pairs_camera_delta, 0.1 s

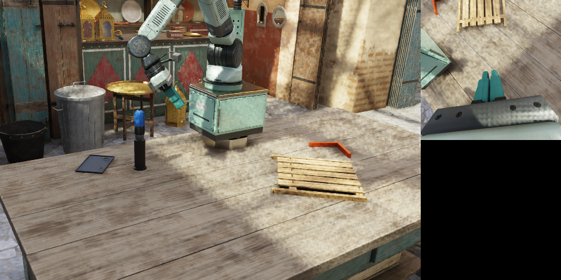R -103 -121 1445, 56 78 27, -2 34 -94, 6. Camera 645, 4 -94 -35

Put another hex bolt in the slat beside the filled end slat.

position x=+51 y=+6 z=-8 rotation rx=+0.3 ry=-14.0 rz=-1.2 grip=-6
